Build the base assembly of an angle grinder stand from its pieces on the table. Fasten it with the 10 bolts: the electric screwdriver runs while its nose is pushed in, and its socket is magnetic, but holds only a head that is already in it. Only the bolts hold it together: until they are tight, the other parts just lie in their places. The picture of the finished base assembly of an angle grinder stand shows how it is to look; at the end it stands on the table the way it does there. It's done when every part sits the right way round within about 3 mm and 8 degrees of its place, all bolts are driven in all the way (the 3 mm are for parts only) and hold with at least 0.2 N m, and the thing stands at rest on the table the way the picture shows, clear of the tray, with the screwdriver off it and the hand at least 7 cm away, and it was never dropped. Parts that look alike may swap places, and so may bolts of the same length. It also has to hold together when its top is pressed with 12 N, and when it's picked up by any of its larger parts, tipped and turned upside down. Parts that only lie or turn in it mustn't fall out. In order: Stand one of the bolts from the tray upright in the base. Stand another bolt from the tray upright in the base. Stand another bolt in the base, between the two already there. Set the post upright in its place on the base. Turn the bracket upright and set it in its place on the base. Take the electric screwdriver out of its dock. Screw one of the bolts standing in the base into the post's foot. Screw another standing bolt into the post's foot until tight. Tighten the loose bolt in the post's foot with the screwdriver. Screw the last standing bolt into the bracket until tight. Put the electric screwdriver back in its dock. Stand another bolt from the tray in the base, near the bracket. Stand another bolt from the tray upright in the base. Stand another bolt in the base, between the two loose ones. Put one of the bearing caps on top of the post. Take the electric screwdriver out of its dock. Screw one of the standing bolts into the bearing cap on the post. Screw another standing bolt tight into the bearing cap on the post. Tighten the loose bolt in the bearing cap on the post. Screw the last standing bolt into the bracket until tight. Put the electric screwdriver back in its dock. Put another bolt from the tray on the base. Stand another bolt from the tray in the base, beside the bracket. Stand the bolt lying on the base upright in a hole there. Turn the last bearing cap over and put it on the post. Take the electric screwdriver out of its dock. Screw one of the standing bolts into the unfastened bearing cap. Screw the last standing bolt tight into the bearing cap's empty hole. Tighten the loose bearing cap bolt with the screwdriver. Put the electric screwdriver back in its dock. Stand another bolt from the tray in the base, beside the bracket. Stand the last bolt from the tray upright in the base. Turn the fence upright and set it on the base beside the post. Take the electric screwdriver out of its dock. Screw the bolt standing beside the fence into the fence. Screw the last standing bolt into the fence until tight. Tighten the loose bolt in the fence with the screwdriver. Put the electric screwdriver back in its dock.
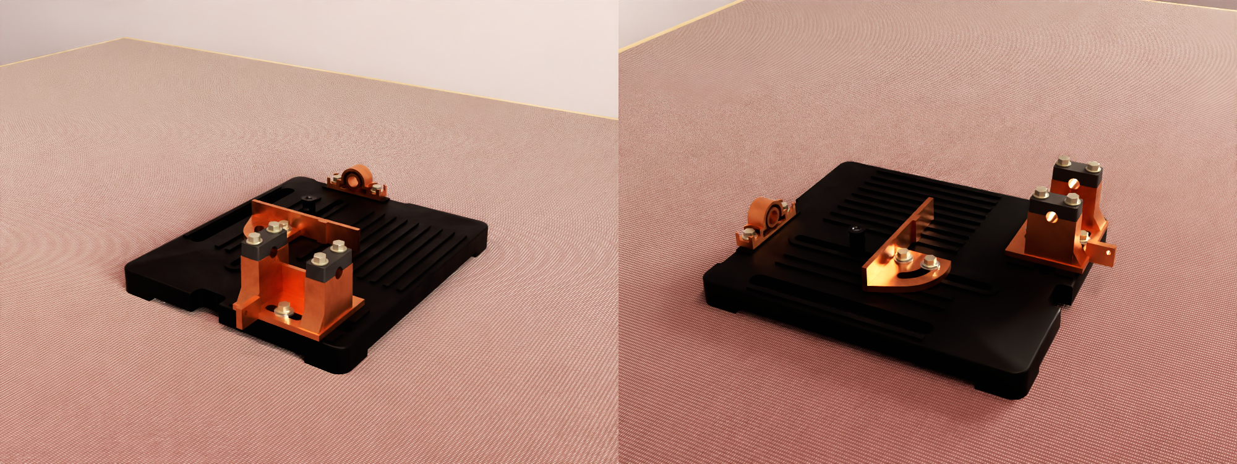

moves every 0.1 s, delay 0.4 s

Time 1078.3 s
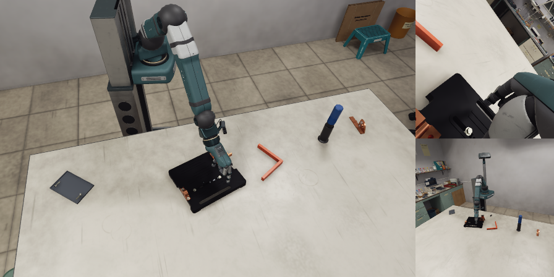C549 R513743419494600494557498418038t515510627i516582628m506543572e469624494

R500493500t499484500i499516500
Rm500500502
R500499500m500500502
hold
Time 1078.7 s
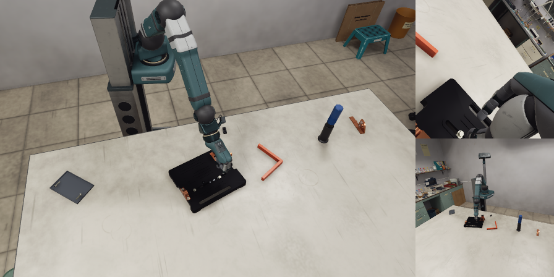C549 R513738419494600494557498418017t516525625i515570626m506543572e468621497

hold
hold
hold
hold
B496500500
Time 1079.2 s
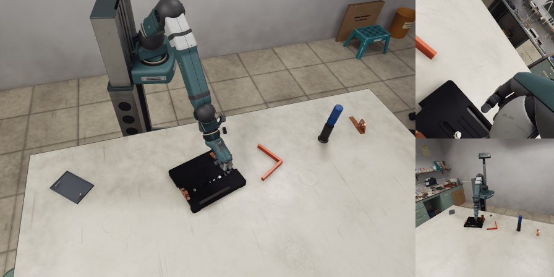C549 R513737419494600494557498418030t515515625i516578626m506543574e468620497

B485500500
B470500500
B456500500
R498499500 B446500500
B441500500
B442500500
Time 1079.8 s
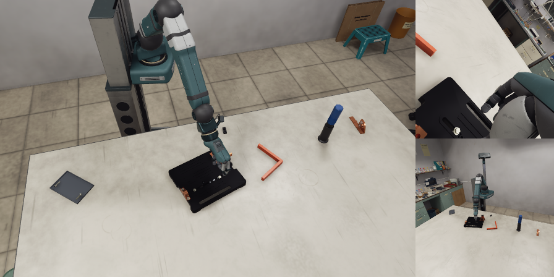C549 R508737419494600494557499418030t515515625i516578626m506543574e462620497

B449500500
B461500500
B476500500
hold
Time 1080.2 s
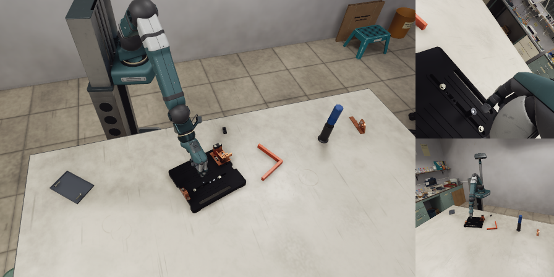C549 R484737417494600494557498418030t515515625i516578626m506543574e439620496

hold
hold
hold
hold
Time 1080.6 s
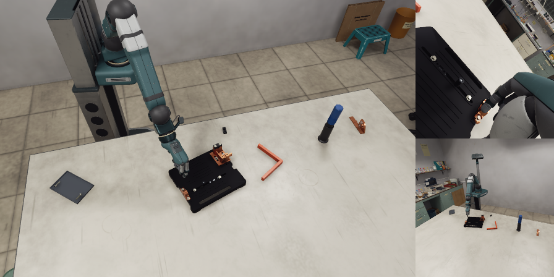C549 R472737417494600494557498418030t515515625i516578626m506543574e428620495

hold
hold
hold
hold
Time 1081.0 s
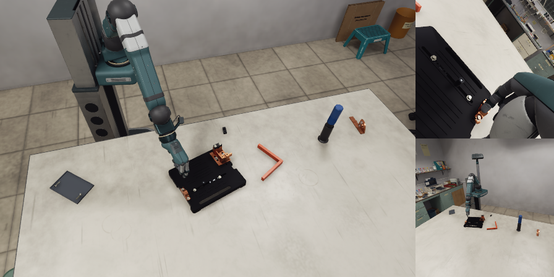C549 R473737417494600494557498418030t515515625i516578626m506543574e428620495

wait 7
R501499501
R504499504500501498500
R508497510500503495500
R512496517500505492500
R516495522500507489500
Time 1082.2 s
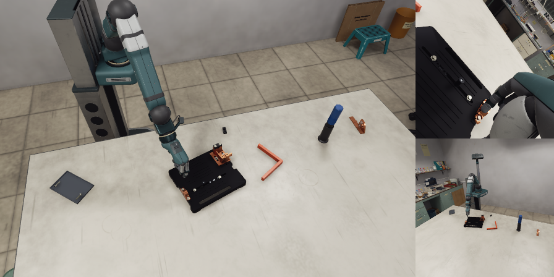C549 R473737417494600494557498418030t515515625i516578626m506543574e428620495

R519495527501508487500
R521494529501508485500
R521494531502508485500
R521494531503508484500
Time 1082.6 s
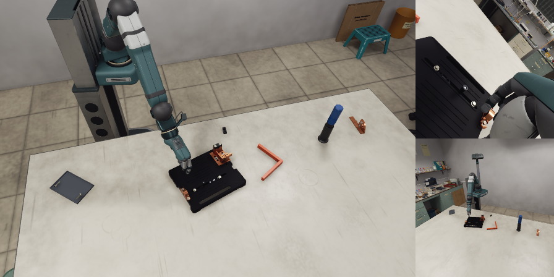C549 R478735423504600494550493414030t515515625i516578626m506543574e429618498

R521494532503507484500
R521496533503507484500
R520500533504506484500
R520505534505505484500
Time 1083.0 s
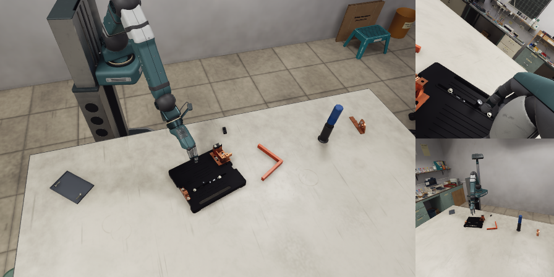C549 R487733435524597494537485408030t515515625i516578626m506543574e431614504

R520510536505504484500
R518514537505504484500
R516518538506503484500
R514520539507503484500
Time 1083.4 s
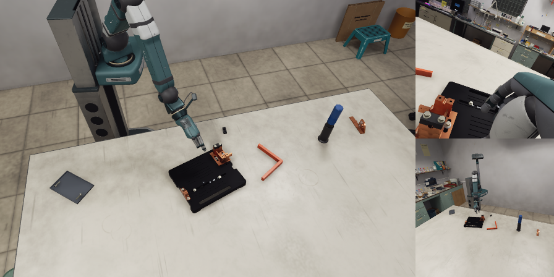C549 R497732450548588497524483404030t515515625i516578626m506543574e435614508

R513520540507502484500
R512519540508501484500
R512519540508501485500
R510518538509500485500
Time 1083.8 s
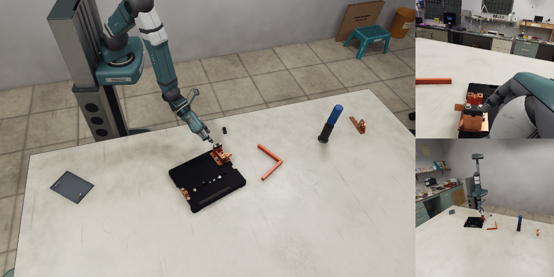C549 R504739465566575501516487402030t515515625i516578626m506543574e444619508

R509517534508500486500
R507514527507500489500
R505510520505499493500
R502506512503499496500
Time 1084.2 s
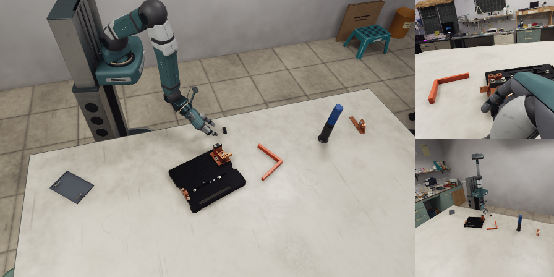C549 R508745479579561507513494401030t515515625i516578626m506543574e455630508

R501503506501500498500
hold
hold
hold
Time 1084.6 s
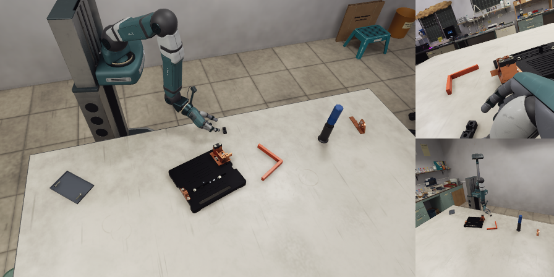C549 R510749488586551512513500401030t515515625i516578626m506543574e461637510

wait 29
R501500499
R505500498500500499500
R510500497
R515500495500500499500
R517501494500500498500
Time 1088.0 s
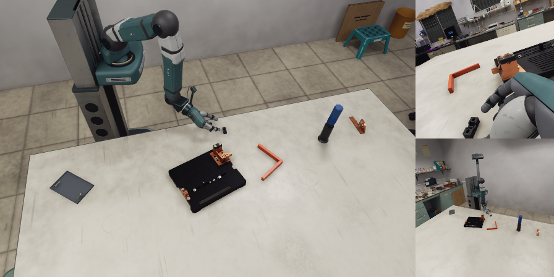C549 R510750488586550512514500401030t515515625i516578626m506543574e461638510

R514506495
R510510497500500499500
R505513498
R501513500500500500500
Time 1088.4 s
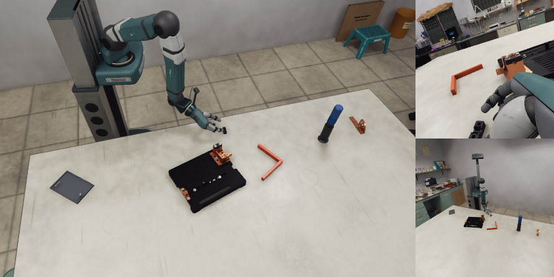C549 R516750487587548512514500401030t515515625i516578626m506543574e462639510

R500511500
R500507500
hold
hold
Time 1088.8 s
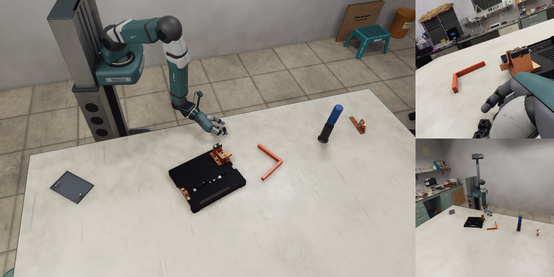C549 R519754486587547513515500401030t515515625i516578626m506543574e464644509

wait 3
Rt499500500
Rt499505500i500496500
Rt499506500i499495500
Ri499495500
Rt499505500i500494500
Rt499505500i500493500
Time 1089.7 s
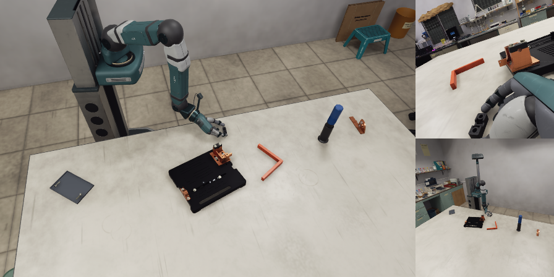C549 R519756486587547513515500401031t516515625i516578626m506543574e465646509

Rt499505500i500493500
Rt499501499i500498499
Rt500505499i501494499m500500499
Rt500508498i501491498m500500497
